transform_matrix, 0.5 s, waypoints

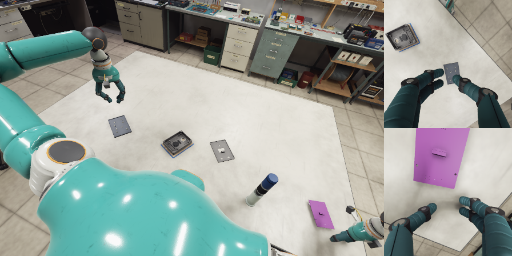R 333 -609 787, 0 0 -100, 53 -85 0, 42, tips 0 -30 145, 12 29 147, -12 29 146. L 380 420 1052, 0 0 -100, -64 77 0, 16, tips 0 17 145, 12 -16 147, -12 -16 147. Base. Camera -32 -62 1530, 64 20 -74, 38 -92 8
right matrix: 0.851 0.526 -0.001 0.333 0.526 -0.851 0.000 -0.609 -0.001 0.000 -1.000 0.787; gripper: 0.042; thumb: 0.000 -0.030 0.145; index: 0.012 0.029 0.147; middle: -0.012 0.029 0.146
left matrix: -0.768 -0.641 0.000 0.380 -0.641 0.768 0.001 0.420 -0.001 0.001 -1.000 1.052; gripper: 0.016; thumb: 0.000 0.017 0.145; index: 0.012 -0.016 0.147; middle: -0.012 -0.016 0.147
base: 0.000 0.000 0.000

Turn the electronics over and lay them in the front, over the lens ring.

right matrix: 0.851 0.526 -0.001 0.329 0.526 -0.851 0.001 -0.610 0.000 -0.001 -1.000 0.813; index: 0.012 0.029 0.146; middle: -0.012 0.028 0.146
left matrix: -0.768 -0.641 0.000 0.380 -0.641 0.768 0.002 0.420 -0.001 0.001 -1.000 1.052; thumb: 0.000 0.017 0.146
